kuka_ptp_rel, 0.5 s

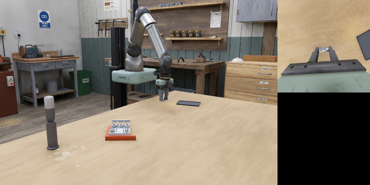R joints 42 47 15 103 -21 36 -2, 478 -257 69, -5 1 -100, 19 98 0, 34. Torso joints 550. Base. Camera 1258 -1498 430, -60 77 -22, 79 62 0

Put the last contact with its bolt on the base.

PTP_REL {A1 0.42, A2 -1.47, A3 0.42, A4 0.46, A5 0.48, A6 0.99, A7 -0.44}
GRIP(31.1)
